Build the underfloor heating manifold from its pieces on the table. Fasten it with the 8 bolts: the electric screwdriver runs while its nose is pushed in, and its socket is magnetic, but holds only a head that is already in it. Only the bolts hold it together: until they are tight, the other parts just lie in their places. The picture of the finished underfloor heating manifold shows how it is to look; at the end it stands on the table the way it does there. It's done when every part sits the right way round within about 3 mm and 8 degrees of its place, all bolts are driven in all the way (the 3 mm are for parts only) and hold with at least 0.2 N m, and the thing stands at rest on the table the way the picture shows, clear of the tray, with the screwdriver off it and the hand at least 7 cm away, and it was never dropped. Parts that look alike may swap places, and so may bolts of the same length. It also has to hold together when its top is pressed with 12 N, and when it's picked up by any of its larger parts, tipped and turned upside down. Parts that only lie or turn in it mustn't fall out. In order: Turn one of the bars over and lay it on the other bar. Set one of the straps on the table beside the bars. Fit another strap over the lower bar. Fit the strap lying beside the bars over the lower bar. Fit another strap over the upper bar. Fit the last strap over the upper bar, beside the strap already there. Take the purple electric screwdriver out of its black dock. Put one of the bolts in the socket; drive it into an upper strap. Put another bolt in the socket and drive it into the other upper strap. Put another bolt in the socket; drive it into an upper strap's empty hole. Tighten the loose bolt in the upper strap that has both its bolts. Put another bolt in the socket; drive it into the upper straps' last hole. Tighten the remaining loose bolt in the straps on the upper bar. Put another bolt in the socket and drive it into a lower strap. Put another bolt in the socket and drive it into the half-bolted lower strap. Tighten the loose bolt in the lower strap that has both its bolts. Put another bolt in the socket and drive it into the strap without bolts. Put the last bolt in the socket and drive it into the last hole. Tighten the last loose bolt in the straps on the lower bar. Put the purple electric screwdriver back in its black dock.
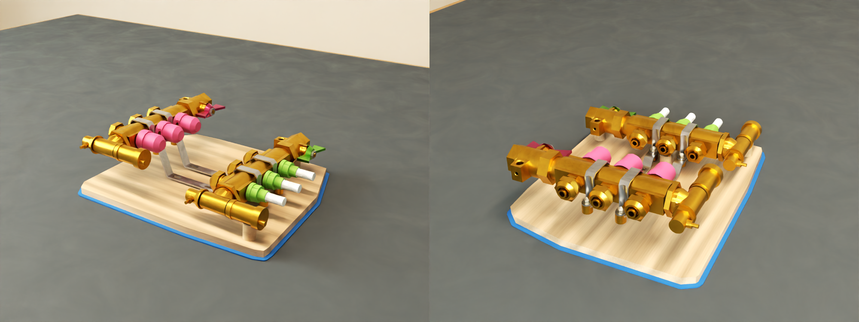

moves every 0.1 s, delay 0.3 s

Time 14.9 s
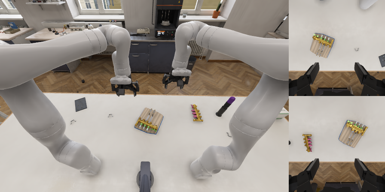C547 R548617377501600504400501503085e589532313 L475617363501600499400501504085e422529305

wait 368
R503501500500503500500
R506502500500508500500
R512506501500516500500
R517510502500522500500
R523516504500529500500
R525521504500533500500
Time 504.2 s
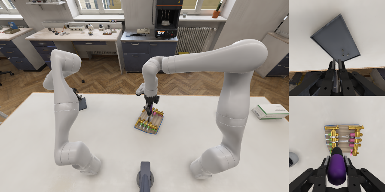C547 R507650363503600497545501589035e573539330 L352690421502594534400500507007e409567372

hold
L501500500
hold
hold
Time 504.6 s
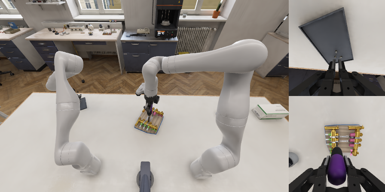C547 R507650363503600497545501589035e574539330 L347693424496594535401500488007e409570374

hold
hold
hold
hold
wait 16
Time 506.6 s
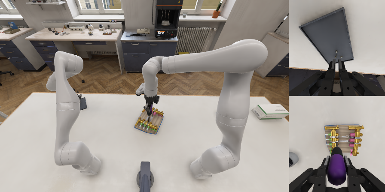C547 R507650363503600497545501589035e574539330 L347693424496594535401500488007e409570374

hold
hold
hold
hold
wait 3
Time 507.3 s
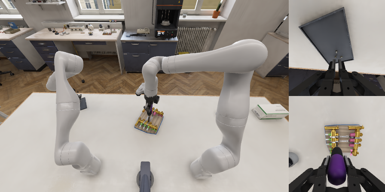C547 R507650363503600497545501589035e574539330 L347693424496594535401500488007e409570374

hold
hold
hold
hold
hold
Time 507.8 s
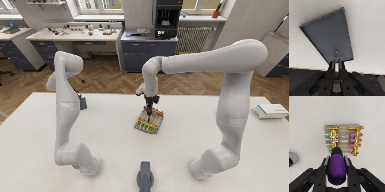C547 R507650363503600497545501589035e574539330 L347693424496594535401500488007e409570374

R501501500
R501503500
R500507499
R499509499
R499508499
R500506500
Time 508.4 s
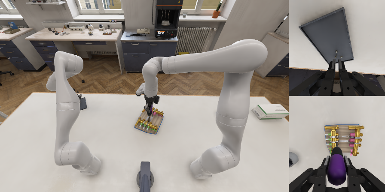C547 R507650363503600497545501589035e573539330 L347693424496594535401500488007e409570374

R500504500
R500502501
hold
hold
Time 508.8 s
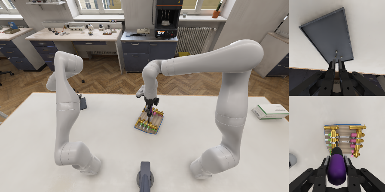C547 R507654363503600497545501589035e573540332 L347693424496594535401500488007e409570374

R500499500
hold
hold
hold
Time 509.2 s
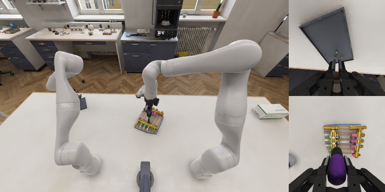C547 R507655363503600497545501589035e572540332 L347693424496594535401500488007e409570374

hold
hold
R500500500
R500502500
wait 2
R500501500
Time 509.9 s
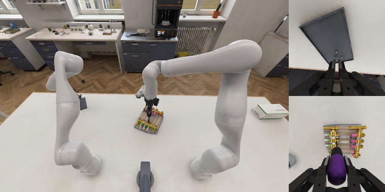C547 R507655363503600497545501589035e572540332 L347693424496594535401500488007e409570374

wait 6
R501503499
R501504499
R501504499
R501504500
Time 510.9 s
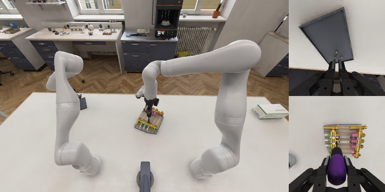C547 R507655363503600497545501589035e572540332 L347693424496594535401500488007e409570374

hold
R500504499
hold
R500504499
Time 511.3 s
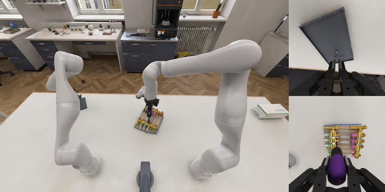C547 R507656363503600497545501589035e572540332 L347693424496594535401500488007e409570374

hold
hold
hold
R501504499
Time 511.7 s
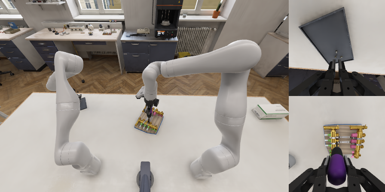C547 R507656362503600497545501589035e572540332 L347693424496594535401500488007e409570374

hold
hold
hold
hold
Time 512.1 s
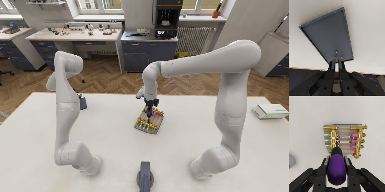C547 R507656362503600497545501589035e572540332 L347693424496594535401500488007e409570374

R500503500
R500502500
R500500500
R501498500
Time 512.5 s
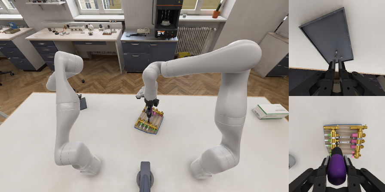C547 R507656362503600497545501589035e572540332 L347693424496594535401500488007e409570374

hold
hold
hold
hold
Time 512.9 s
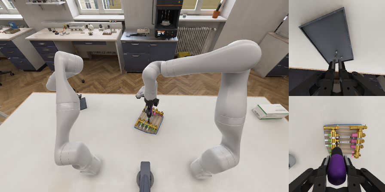C547 R507656363503600497545501589035e572540332 L347693424496594535401500488007e409570374

hold
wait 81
L500501500498500499505
L501503499494500499500
L501505498490500498500e509518514
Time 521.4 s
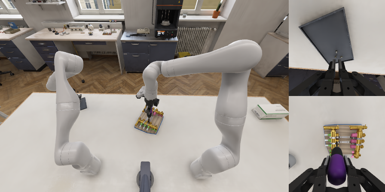C547 R507656363503600497545501589035e572540332 L347693424496594535401500488007e409570374

L501507497485500498500
L500509495482500498500
L501511496482501498500
L499511495484501498500
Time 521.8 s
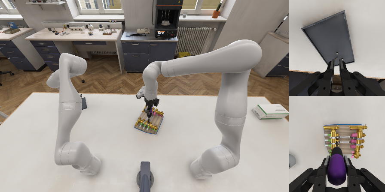C547 R507656363503600497545501589035e572540332 L347695423498597525401501488012e411573377

L499510497490500498500
L499508499
L500505500499500500500
L501503501500500500495
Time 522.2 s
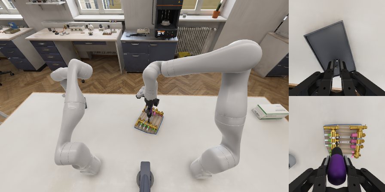C547 R507656363503600497545501589035e572540332 L348699421500600501401500489012e412586384

hold
L500500500500500500500
hold
L500500501500500500497
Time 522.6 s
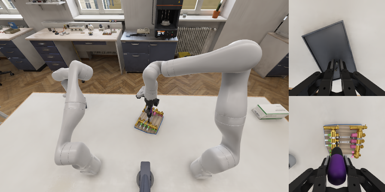C547 R507656363503600497545502589035e572540332 L347701421501600500401501489012e411589386

hold
L500500500
hold
hold
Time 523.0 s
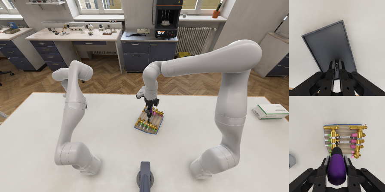C547 R507656363503600497545501589035e572540332 L348701422501600499401501489006e411589386

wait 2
L500498500
L500497499
L500495497
L501496494
L501498492
